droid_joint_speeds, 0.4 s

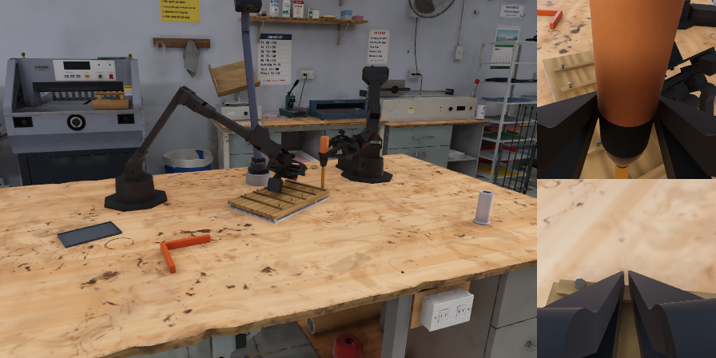R joints 71 36 85 60 47 -96, 126 104 803, -46 58 -67, 78 62 0, 3. L joints 33 -13 147 98 53 50, 230 166 916, -1 -94 -34, -100 0 1, 30. Camera 1417 -471 1230, -90 33 -29, 34 94 1

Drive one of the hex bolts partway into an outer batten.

[0.00, 0.00, 0.00, 0.00, 0.00, 0.00, 0.96, 0.04, -0.13, -0.03, -0.05, -0.07, 0.17, 0.70]
